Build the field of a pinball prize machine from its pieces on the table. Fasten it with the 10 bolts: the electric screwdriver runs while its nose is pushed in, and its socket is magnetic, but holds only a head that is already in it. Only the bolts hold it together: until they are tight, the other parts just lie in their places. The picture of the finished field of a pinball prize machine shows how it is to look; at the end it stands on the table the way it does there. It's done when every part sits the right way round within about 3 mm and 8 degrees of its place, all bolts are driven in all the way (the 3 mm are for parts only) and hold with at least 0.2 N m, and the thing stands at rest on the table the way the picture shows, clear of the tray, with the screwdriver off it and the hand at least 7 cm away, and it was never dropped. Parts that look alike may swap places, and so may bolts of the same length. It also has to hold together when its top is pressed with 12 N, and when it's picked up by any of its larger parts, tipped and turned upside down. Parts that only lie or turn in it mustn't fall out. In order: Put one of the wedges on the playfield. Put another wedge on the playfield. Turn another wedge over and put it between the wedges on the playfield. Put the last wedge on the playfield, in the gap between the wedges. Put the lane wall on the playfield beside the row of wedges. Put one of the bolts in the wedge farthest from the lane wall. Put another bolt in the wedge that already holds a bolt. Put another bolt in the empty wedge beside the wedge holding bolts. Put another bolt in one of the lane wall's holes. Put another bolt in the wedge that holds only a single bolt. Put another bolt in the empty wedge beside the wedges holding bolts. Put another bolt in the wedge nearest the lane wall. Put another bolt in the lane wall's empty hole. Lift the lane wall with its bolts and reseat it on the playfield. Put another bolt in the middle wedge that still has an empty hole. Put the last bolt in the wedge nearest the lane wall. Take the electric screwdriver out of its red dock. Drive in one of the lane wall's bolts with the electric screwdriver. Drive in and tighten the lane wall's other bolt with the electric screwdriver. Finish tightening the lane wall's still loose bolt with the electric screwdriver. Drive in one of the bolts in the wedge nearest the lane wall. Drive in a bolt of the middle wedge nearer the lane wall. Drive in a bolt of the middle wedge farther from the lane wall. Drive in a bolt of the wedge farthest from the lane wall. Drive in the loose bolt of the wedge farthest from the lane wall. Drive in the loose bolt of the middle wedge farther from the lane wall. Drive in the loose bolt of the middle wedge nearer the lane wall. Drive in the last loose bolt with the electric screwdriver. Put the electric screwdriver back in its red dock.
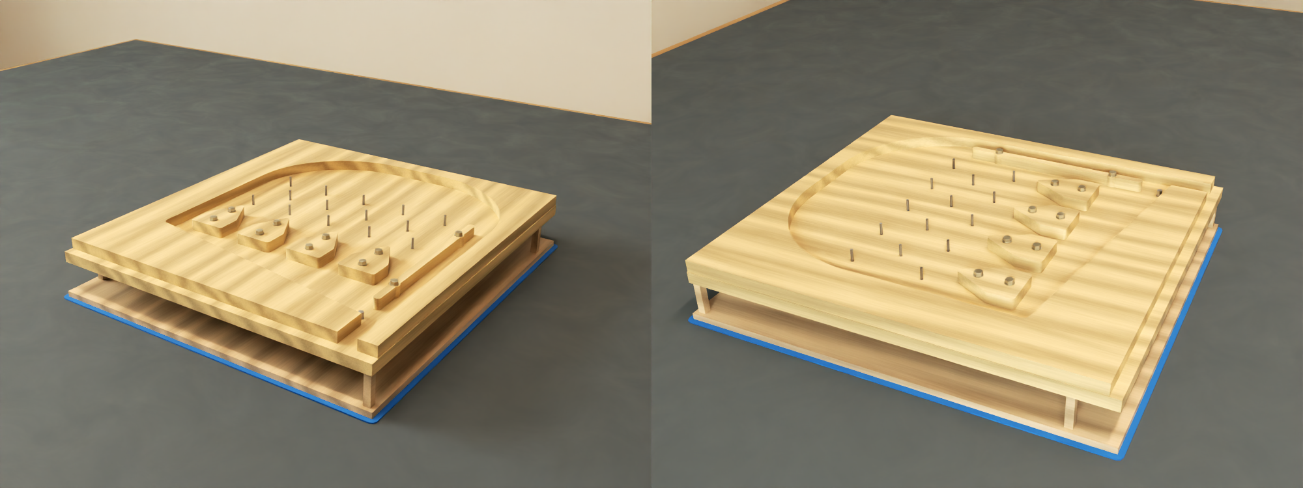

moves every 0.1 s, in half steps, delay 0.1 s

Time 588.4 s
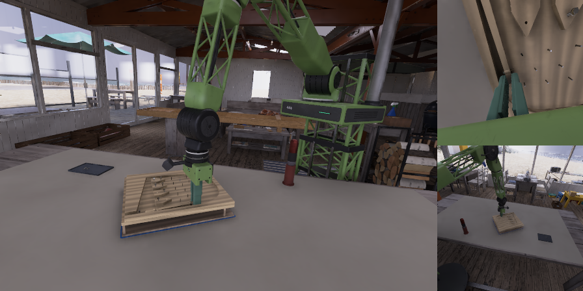C516 R488590390500600499456500590008e515417418

R500494500
R500488500
R500480500
R499470502
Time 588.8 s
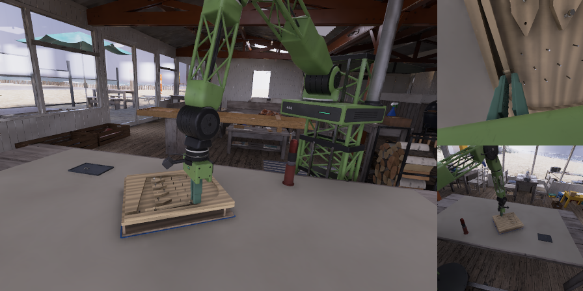C516 R488588390500600499456500590008e516416418

R497460505498498496500
R490456512494496494500
R481460519490494489500
R474464526486492484500
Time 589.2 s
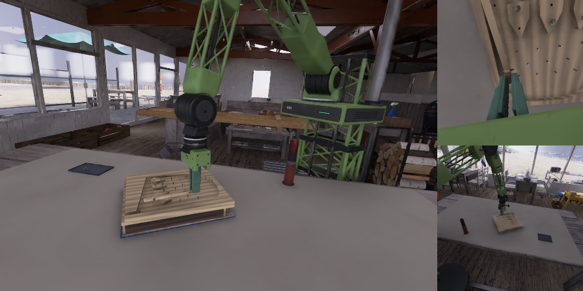C516 R486580392503600497454504589008e516409422

R467470533480488480500
R463480538476486478500
R459486540476486475500
R458490542476486475500
